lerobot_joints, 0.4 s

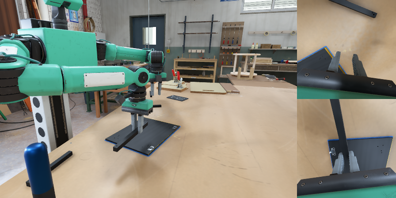R joints 80 35 -88 98 -99 88 -28, 594 -139 87, 0 0 -100, -100 -2 0, 14. L joints 78 56 -81 119 83 -93 18, 498 251 133, 0 0 -100, 71 71 0, 32. Torso joints 577. Base. Camera 913 -687 391, -43 86 -28, 90 44 0
{"right_j1.pos": 79.7, "right_j2.pos": 34.5, "right_j3.pos": -87.8, "right_j4.pos": 97.6, "right_j5.pos": -99.1, "right_j6.pos": 87.5, "right_j7.pos": -28.0, "right_grip.pos": 13, "left_j1.pos": 77.6, "left_j2.pos": 55.8, "left_j3.pos": -80.6, "left_j4.pos": 119.3, "left_j5.pos": 83.2, "left_j6.pos": -92.6, "left_j7.pos": 17.8, "left_grip.pos": 29, "t1.pos": 577.4, "forward.pos": 0.0, "left.pos": 0.0, "turn_left.pos": 0.0}

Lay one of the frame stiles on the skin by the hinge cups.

{"right_j1.pos": 80.5, "right_j2.pos": 20.5, "right_j3.pos": -88.0, "right_j4.pos": 84.8, "right_j5.pos": -99.2, "right_j6.pos": 87.9, "right_j7.pos": -23.7, "right_grip.pos": 0, "left_j1.pos": 77.5, "left_j2.pos": 55.8, "left_j3.pos": -80.7, "left_j4.pos": 119.3, "left_j5.pos": 83.1, "left_j6.pos": -92.4, "left_j7.pos": 17.8, "left_grip.pos": 29, "t1.pos": 579.5, "forward.pos": 0.0, "left.pos": 0.0, "turn_left.pos": 0.0}
